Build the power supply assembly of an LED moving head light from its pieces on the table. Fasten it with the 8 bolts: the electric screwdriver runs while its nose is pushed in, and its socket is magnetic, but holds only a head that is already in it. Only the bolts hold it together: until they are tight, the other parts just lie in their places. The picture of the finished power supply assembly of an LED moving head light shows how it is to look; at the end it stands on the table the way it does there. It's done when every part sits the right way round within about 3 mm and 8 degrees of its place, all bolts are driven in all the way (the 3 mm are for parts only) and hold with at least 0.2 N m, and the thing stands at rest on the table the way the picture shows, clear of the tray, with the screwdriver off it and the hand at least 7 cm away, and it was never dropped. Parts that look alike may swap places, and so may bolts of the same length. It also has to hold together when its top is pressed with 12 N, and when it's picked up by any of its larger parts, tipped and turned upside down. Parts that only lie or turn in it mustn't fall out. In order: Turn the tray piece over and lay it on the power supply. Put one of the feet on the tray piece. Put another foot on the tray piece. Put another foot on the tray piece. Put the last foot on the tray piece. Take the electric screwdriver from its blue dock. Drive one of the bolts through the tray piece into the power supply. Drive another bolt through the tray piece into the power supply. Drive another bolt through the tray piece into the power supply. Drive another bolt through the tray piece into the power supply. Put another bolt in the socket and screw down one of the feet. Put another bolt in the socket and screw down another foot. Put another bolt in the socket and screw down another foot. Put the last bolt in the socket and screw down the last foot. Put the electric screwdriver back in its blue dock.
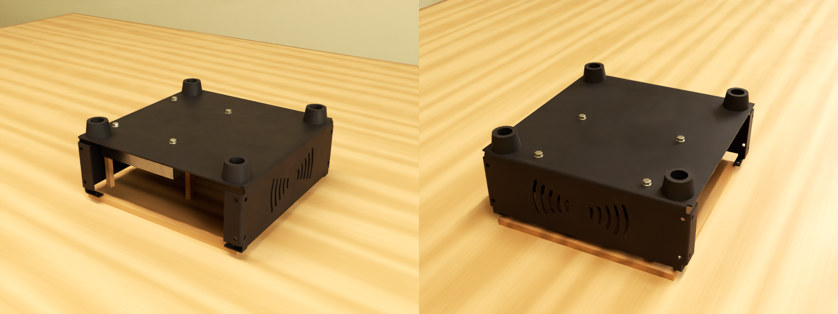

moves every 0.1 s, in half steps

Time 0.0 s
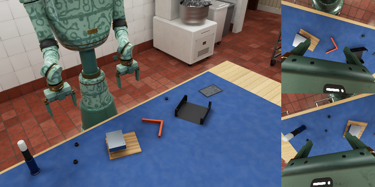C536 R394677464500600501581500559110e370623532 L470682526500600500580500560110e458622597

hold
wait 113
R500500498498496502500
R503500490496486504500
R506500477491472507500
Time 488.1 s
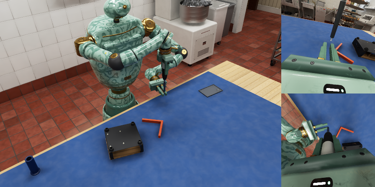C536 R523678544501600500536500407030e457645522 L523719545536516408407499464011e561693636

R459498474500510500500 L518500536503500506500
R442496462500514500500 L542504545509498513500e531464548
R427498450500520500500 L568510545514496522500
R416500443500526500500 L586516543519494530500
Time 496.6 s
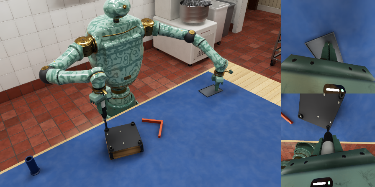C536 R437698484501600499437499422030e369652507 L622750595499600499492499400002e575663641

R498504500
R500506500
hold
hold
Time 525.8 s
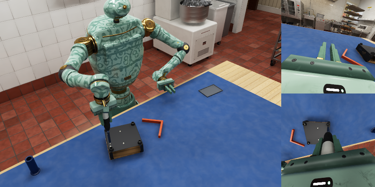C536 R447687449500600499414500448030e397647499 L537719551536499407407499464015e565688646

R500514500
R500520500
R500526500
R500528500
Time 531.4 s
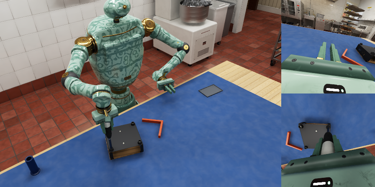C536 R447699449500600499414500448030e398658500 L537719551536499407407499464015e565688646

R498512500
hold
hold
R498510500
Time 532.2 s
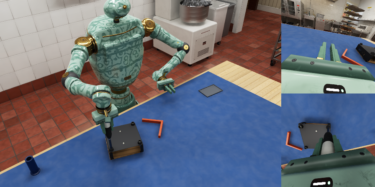C536 R447700448500600499414500448030e398658500 L537719551536499407407499464015e565688646

R498510500
hold
hold
R498512502
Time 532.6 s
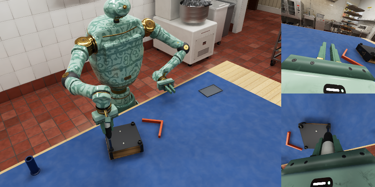C536 R447700448500600499414500448030e398658500 L537719551536499407407499464015e565688646

hold
hold
R498510500
hold
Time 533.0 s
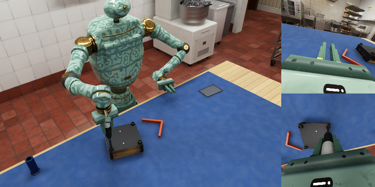C536 R447700448500600499414500448030e398658500 L537719551536499407407499464015e565688646

hold
R498512500
hold
hold
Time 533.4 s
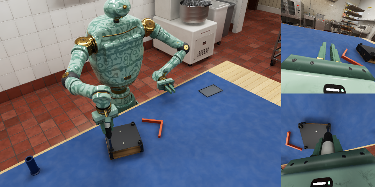C536 R447700448500600499415500448030e398658500 L537719551536499407407499464015e565688646

hold
hold
hold
hold
hold
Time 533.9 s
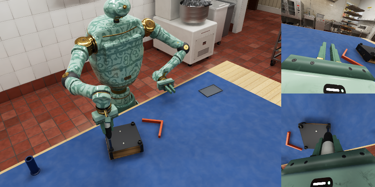C536 R447700448500600499414500448030e398658500 L537719551536499407407499464015e565688646

R498510502
hold
hold
hold
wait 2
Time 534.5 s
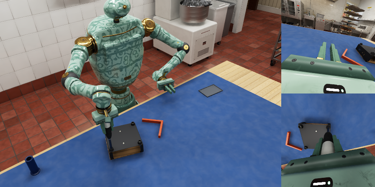C536 R447700448500600499414500448030e398658500 L537719551536499407407499464015e565688646

Re512526505
hold
hold
hold
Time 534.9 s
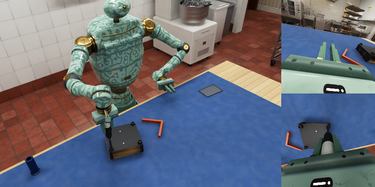C536 R447700448500600499414500448030e399661501 L537719551536499407407499464015e565688646

hold
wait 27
R498504500
R498496500
R498476500
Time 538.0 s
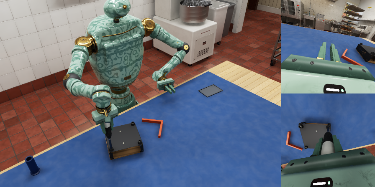C536 R447699448500600500414500448030e399660501 L537719551536499407407499464015e565688646

R500452502
R500428502
R500424504
R500438502
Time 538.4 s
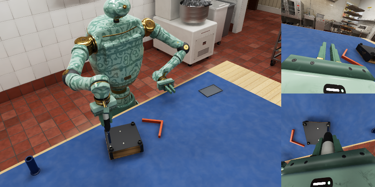C536 R447685449500600499414500448030e400653500 L537719551536499407407499464015e565688646

R498458500
R498478500
R500490502
hold
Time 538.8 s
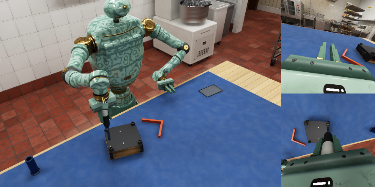C536 R447682448500600500414500448030e401650499 L537719551536499407407499464015e565688646

hold
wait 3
B500494500
B499483500
B499471500
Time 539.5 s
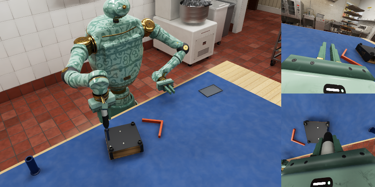C536 R445681447500600499414499448030e398650498 L535719549536499407407499464015e563688644

B499460500
B499453500
B499451500
B499452500
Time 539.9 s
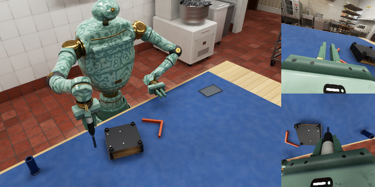C536 R429682436500600500414500448030e383650487 L519719538536499407407499464015e548688633

B498456500
B499464500
B499475500
B500488500
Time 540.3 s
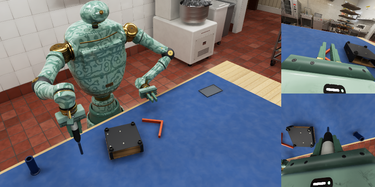C536 R416682427500600500414500448030e370650478 L506719529536499407407500464015e535688624

hold
hold
hold
hold
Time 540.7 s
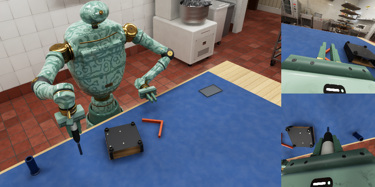C536 R416682427500600500414500448030e370650478 L506719529536499407407499464015e534688624

hold
hold
hold
hold
hold
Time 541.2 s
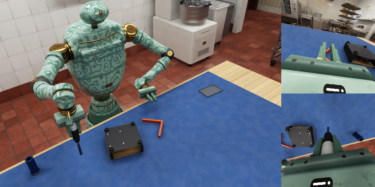C536 R416682427500600500414500448030e370650478 L506719529536499407407499464015e534688624

hold
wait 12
R498496502
R492494501
R482490502500502500500
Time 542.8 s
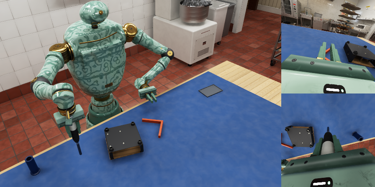C536 R415681427500600500414500448030e369650478 L506719529536499407407499464015e534688624

R465482504500504500500
R447476506500506500500
R427476506500508500500e433478507
R411478507502512500500
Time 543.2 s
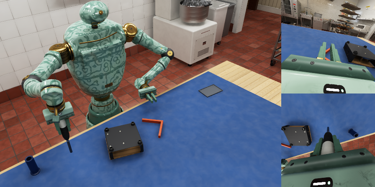C536 R403677428500600499412499453030e359647479 L506719529536499407407499464015e534688624

R401480506502516500500
R397486507500516500500
R395494507500518500500
R392500509502518500500
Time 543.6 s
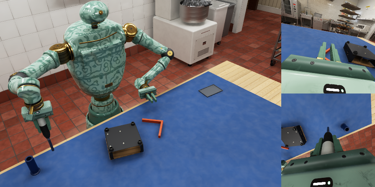C536 R381675429500600499407500464030e342646483 L506719529536499407407499464015e534688624

R394508509502518500500
R397516507500516500500
R403526506500516500500
R411534507500514500500
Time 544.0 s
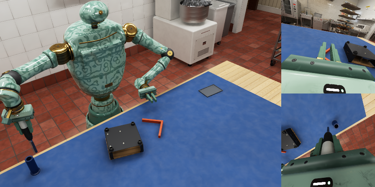C536 R360680430500600500403500476030e328647490 L506719529536499407407499464015e534688624

R427536506500510500500
R443534506500508500500
R463520504
R477510504
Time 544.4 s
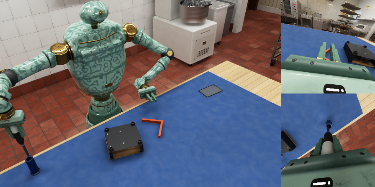C536 R349687431501600500402501480030e321648496 L506719529536499407407499464015e534688624

R490502503
hold
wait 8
R500498500
R500502500
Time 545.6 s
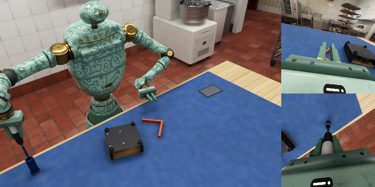C536 R348687431500600500402500480030e320648496 L506719529536499407407499464015e534688624

R500510500
R500522502
R502534502
R502546502
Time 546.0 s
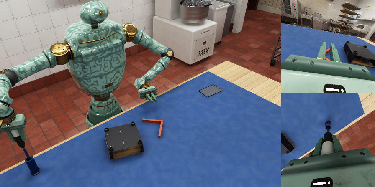C536 R348694431500600500402500480030e320648497 L506719529536499407407499464015e534688624

R500554500
R500560502
R500562502
R500554502
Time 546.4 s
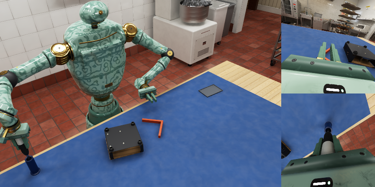C536 R348707431500600500402500480030e319651498 L506719529536499407407499464015e534688624

R500542502
R500530502
R500524502
R500520502
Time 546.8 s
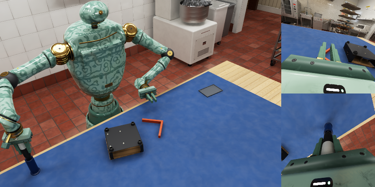C536 R348714431500600500402500480030e319652498 L506719529536499407407499464015e534688624

R500520502
R500512500
hold
hold
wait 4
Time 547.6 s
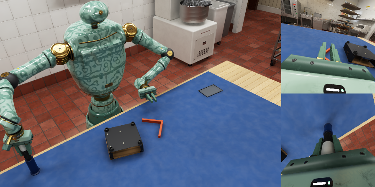C536 R348716431500600500402500480030e320653497 L506719529536499407407499464015e534688624

R502500502500500500526
hold
hold
hold
hold
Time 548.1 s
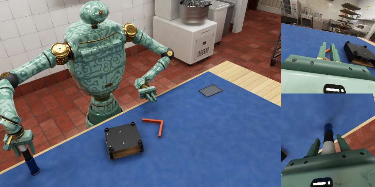C536 R348716431500600500402500480056e320653497 L506719529536499407407499464015e534688624

hold
hold
R500494500
R500486500
R500468500
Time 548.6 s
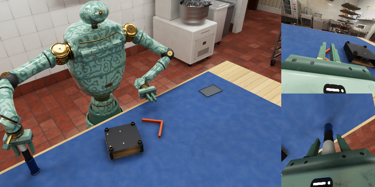C536 R348715431500600500402500480056e319653497 L506719529536499407407499464015e534688624

R498450502
R498432502
R498418500
R500418500
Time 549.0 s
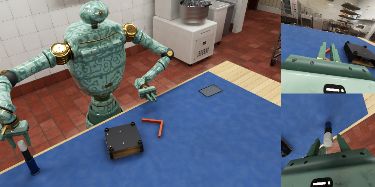C536 R348699431500600499402500480056e319650498 L506719529536499407407499464015e534688624

R500428500
R500448500
R500466500
R500482502
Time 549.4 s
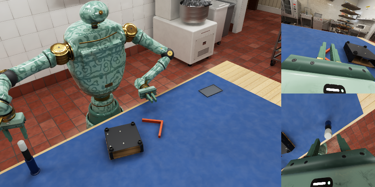C536 R348689431500600499402500480056e320649497 L506719529536499407407499464015e534688624

hold
hold
hold
hold
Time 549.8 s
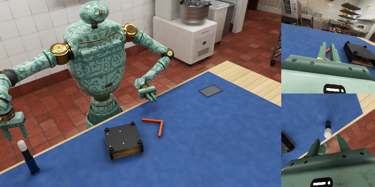C536 R348689431500600500402500480056e320648497 L506719529536499407407499464015e534688624

hold
hold
hold
hold
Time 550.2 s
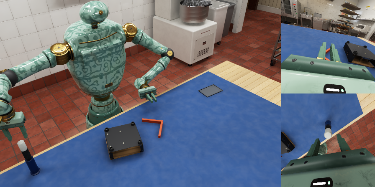C536 R348689431500600500402500480056e320648497 L506719529536499407407499464015e534688624

done
